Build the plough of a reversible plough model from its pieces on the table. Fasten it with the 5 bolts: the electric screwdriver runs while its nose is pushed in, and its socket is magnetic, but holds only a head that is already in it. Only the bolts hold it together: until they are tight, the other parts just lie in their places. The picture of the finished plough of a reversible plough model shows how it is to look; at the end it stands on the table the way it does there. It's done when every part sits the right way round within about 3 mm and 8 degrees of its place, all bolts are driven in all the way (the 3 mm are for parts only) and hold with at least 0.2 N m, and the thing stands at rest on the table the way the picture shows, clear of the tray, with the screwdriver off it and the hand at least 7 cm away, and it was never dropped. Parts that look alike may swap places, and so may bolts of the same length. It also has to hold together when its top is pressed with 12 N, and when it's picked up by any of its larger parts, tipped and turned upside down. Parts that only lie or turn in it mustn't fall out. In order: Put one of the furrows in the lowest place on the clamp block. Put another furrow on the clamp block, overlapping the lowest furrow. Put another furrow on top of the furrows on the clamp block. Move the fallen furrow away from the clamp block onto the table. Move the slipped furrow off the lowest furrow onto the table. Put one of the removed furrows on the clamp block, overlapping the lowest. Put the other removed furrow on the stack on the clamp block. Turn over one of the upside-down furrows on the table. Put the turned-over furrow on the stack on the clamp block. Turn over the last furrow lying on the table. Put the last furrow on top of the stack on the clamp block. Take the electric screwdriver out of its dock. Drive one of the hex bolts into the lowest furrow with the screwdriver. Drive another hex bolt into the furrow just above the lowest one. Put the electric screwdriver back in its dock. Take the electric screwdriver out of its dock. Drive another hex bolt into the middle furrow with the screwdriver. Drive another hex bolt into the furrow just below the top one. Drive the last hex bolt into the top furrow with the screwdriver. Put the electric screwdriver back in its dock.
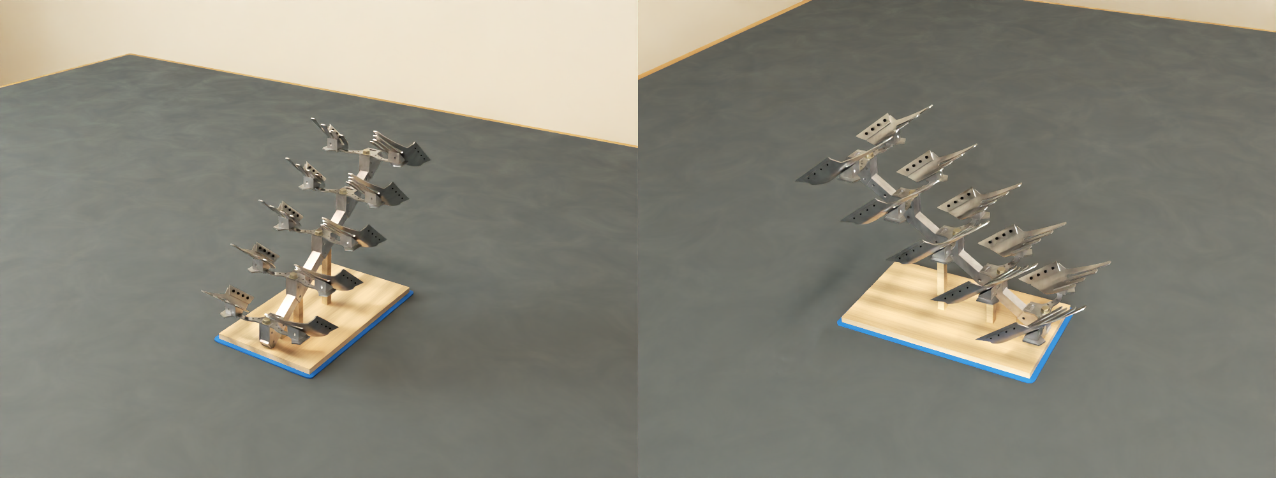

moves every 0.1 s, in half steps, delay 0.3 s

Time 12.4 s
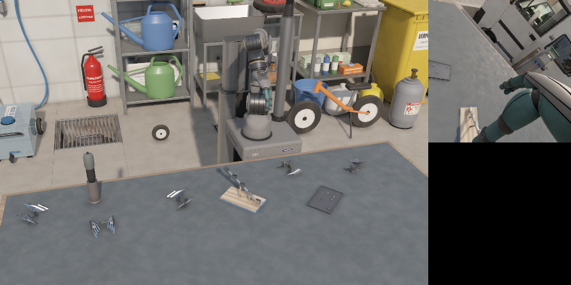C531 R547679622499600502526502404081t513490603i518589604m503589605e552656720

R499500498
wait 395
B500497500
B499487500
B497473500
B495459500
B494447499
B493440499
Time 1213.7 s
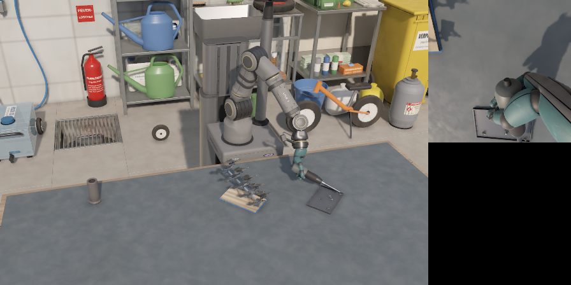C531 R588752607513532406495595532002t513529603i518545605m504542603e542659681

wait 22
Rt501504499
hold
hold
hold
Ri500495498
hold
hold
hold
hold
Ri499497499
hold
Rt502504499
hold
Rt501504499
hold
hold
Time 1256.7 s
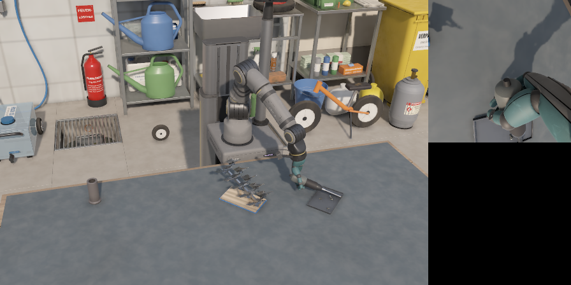C531 R587758598523568430507570571002t513529603i518545605m504542603e533665663

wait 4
R498494501
R498488501
R498480499
R498472499503502497500t500502500m500498499
R496466499507508496500
R491462498512514497500
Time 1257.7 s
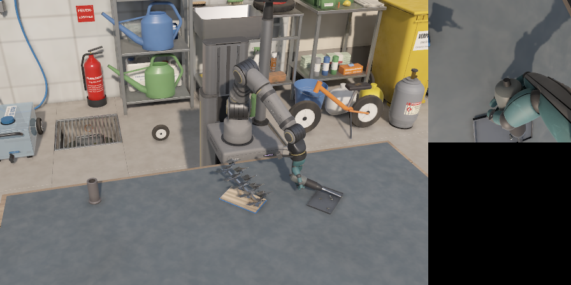C531 R587757598523568430507570571002t513529603i518545605m504542603e533665663

R489464497515522496500
R488472493521528494500
R486478494525534493500
R483482492527538493500
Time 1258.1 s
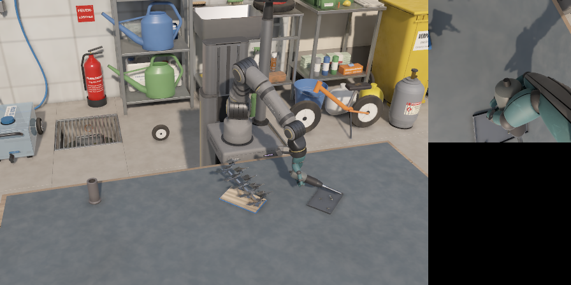C531 R586753598521570432510568573003t513528604i518545605m504542603e532664665

R483480492529540492500
R483480492529540492500
R485478490529538492500
R485478490527538493500
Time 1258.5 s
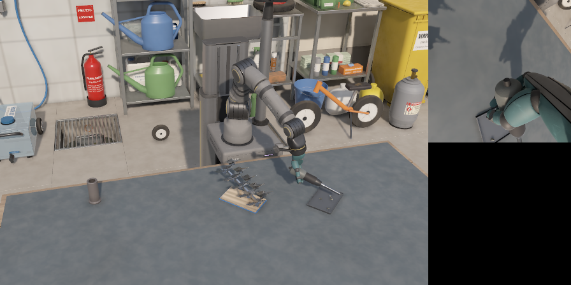C531 R584749598512577438525559577003t513528604i518545605m503542603e531665664

R485476490527538493500
R483474490527540493500
R481472491529540492500
R481470491529538492500
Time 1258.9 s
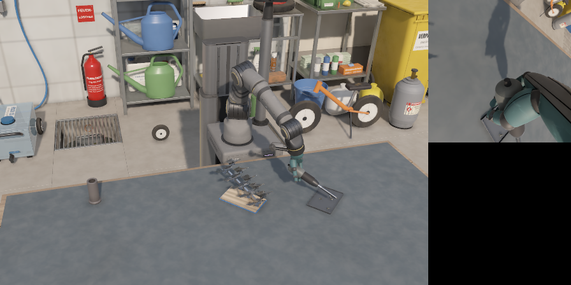C531 R581747597503586449543545578003t513528604i518545605m503542603e531667661

R481468491529538492500
R480466489527538493500
R480464489527540493500
R481464491526540491500
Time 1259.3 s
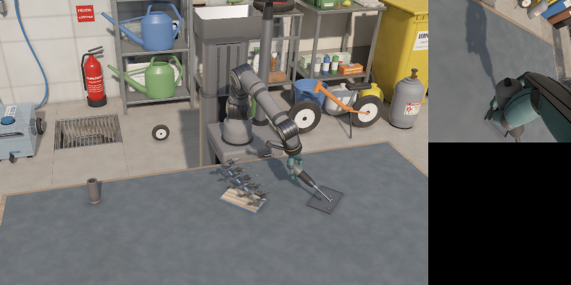C531 R578743596497593463561531572004t513528604i518545605m503542603e529669658

R481464491526540491500t500504499
R481462491527538493500
R480462489527538493500
R481460491529538492500
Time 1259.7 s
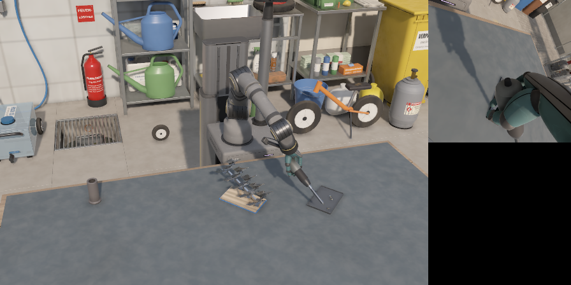C531 R575738595494597478577519561004t513528604i518545605m503542603e528670656

R481460491529538492500
R481458491527538493500
R478458489527540493500
R478458489527540493500
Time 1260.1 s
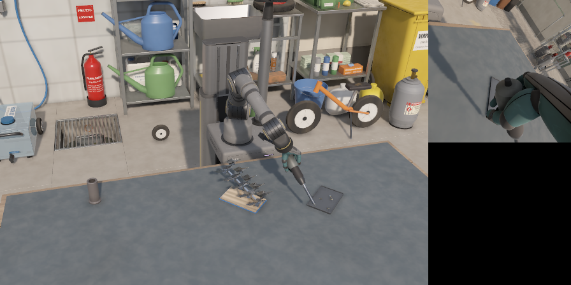C531 R572733594495600494589507545003t514528603i518545605m503542603e526672655

R479458491527540493500t499503499
R479458491527538493500
R479458491527538493500
R479458491527538493500
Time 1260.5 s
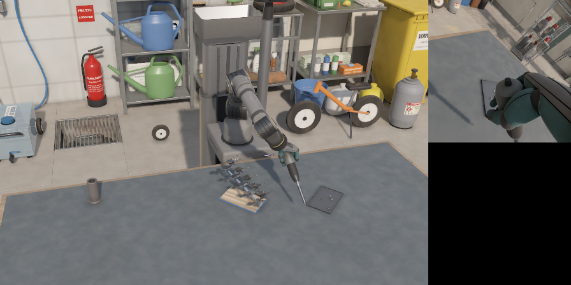C531 R569726593499599510597498525003t514528603i518545605m503542603e524673654

R479458491527538493500
R479458493527538493500
R479458493527540493500
R480458495527540493500
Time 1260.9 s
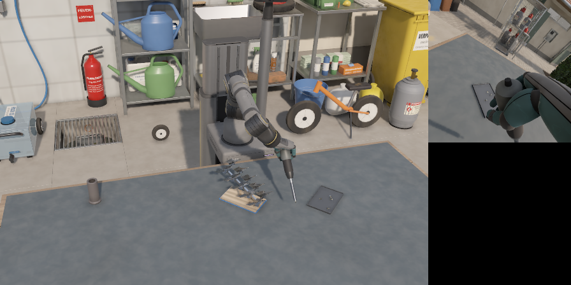C531 R567720592507597525600492504003t513528603i518545605m503542603e522673654

R479458493527540493500
R479460493529538492500
R481462493527538493500
R479464493527538493500
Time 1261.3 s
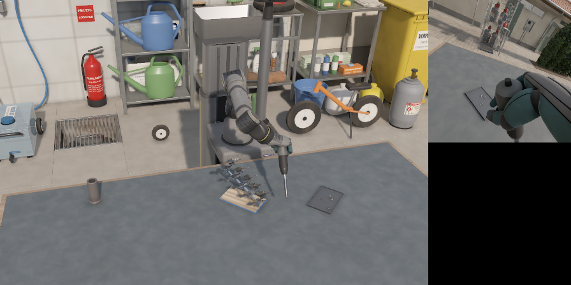C531 R564713592517592536598489481003t513528603i518545605m503542603e520672655

R479464493527540493500
R478466494527540493500
R477466492527540493500
R477468492527538493500
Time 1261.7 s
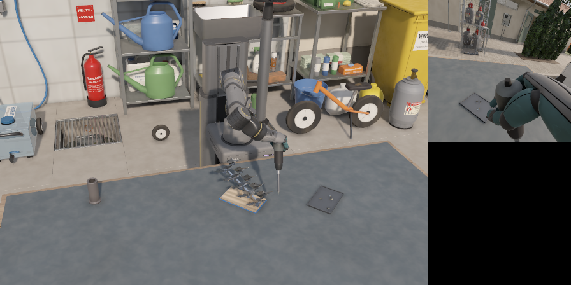C531 R561707591529584545591490459003t513528603i518545605m503542603e519671657

R475468492527538493500
R475470492527538493500
R476472494527540493500
R476474494527540493500
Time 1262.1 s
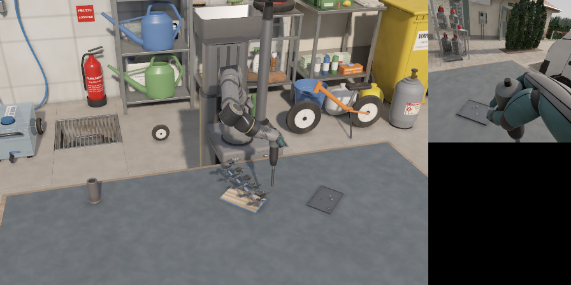C531 R559702590543575549579495439003t513528603i518545605m503542603e517669660

R476476496526538495500
R478482496524536496500
R481496497522530496500
R487514497517524495500t501503500
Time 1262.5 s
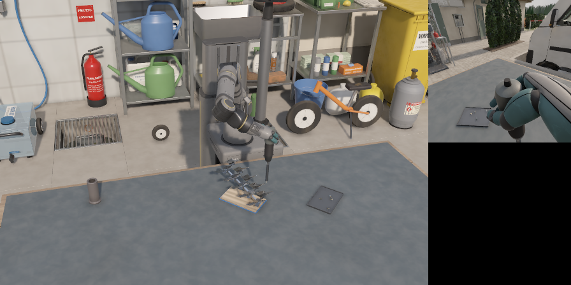C531 R555697589557566549564502423003t513528603i518545605m503542603e517667663

R489534499513518496500
R494546502
R497548503t501504499
R501542502
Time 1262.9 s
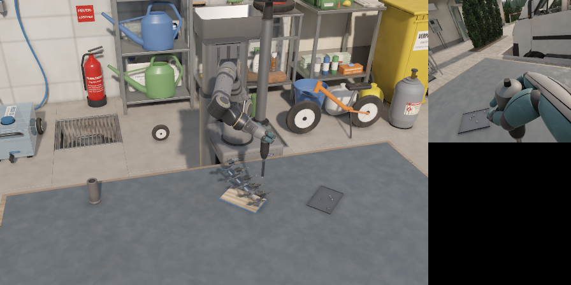C531 R553696588567558546550511414003t513528603i518545605m503542603e517665667

R500530500
hold
hold
hold
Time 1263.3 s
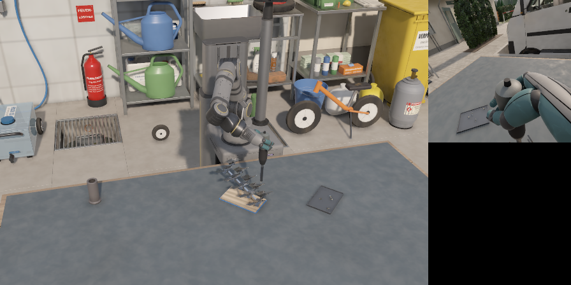C531 R552703588570555545546513412003t513528603i518545605m503542603e516664667

hold
hold
hold
hold
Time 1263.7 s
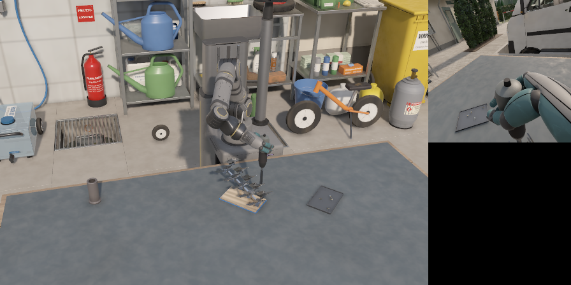C531 R552705588570556545546513412003t513528603i518545605m503542603e516665667

hold
hold
hold
hold
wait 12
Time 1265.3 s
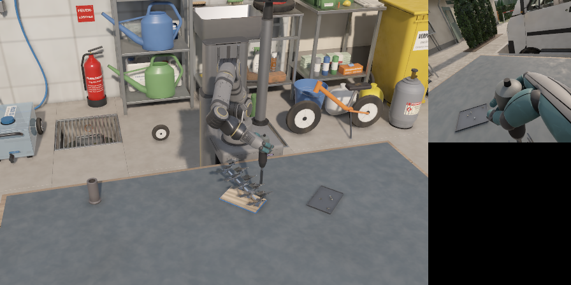C531 R552705588570556545546513412003t513528603i518545605m503542603e516665667

hold
hold
hold
hold
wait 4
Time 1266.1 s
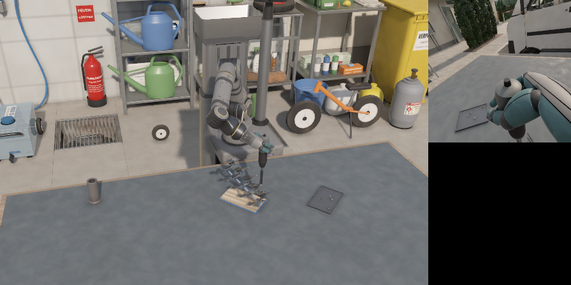C531 R552705588570556545546513412003t513528603i518545605m503542603e516665667

hold
hold
hold
hold
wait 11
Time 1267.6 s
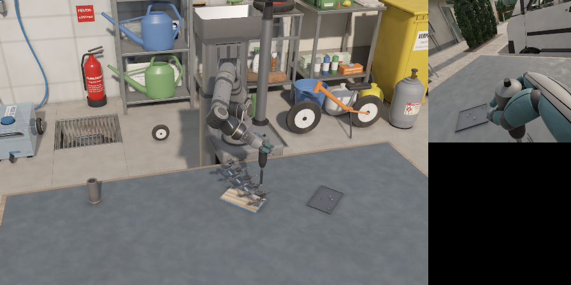C531 R552705588570556545546513412003t513528603i518545605m503542603e516665667

hold
hold
hold
hold
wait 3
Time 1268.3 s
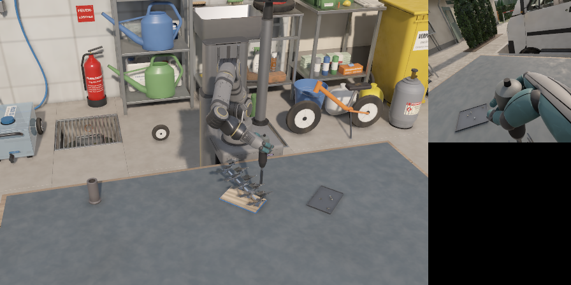C531 R552705588570556545546513412003t513528603i518545605m503542603e516665667

hold
hold
hold
hold
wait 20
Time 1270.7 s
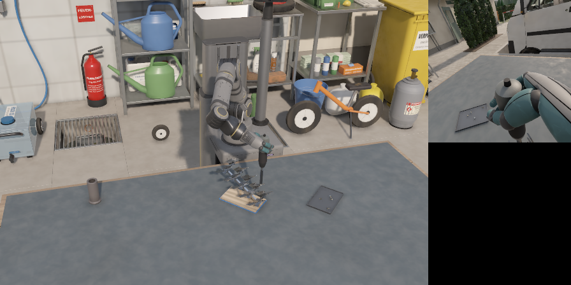C531 R552705588570556545546513412003t513528603i518545605m503542603e516665667

hold
hold
hold
hold
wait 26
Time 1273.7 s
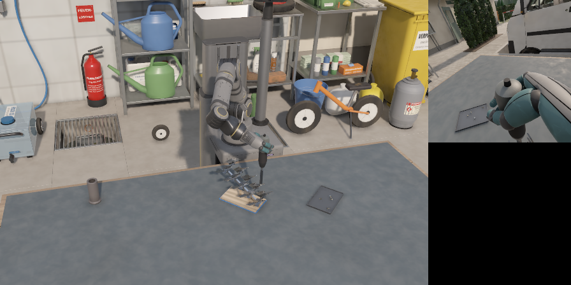C531 R552705588570556545546513412003t513528603i518545605m503542603e516665667

hold
hold
hold
hold
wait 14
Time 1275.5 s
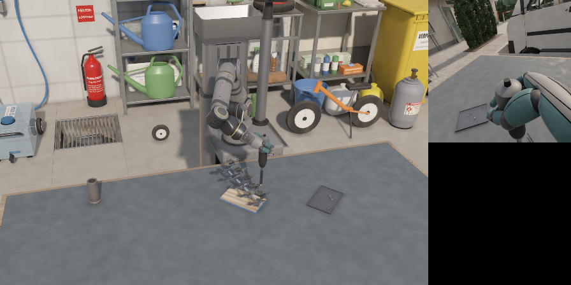C531 R552705588570556545546513412003t513528603i518545605m503542603e516665667

hold
hold
hold
hold
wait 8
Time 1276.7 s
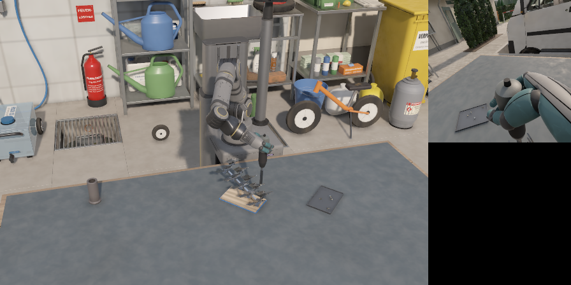C531 R552705588570556545546513412003t513528603i518545605m503542603e516665667

hold
hold
hold
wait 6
R499504498
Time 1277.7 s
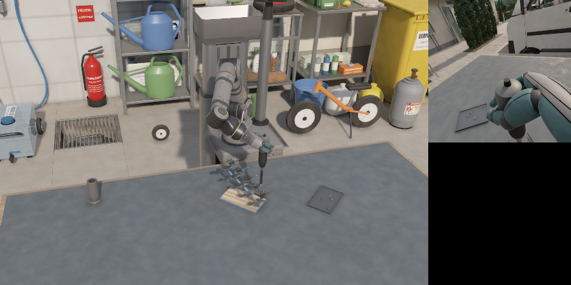C531 R552705588570556545546513412003t513528603i518545605m503542603e516665667

R499512498496500501500
R499524496494500500500
R499538496
R499548496496500499500
R499554496
R499550498
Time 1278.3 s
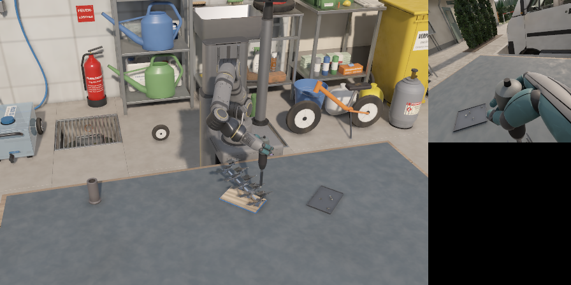C531 R552708588570556544546512412003t513528603i518545605m503542603e516665667

R498542499
R498530501
R498522501
R500512500
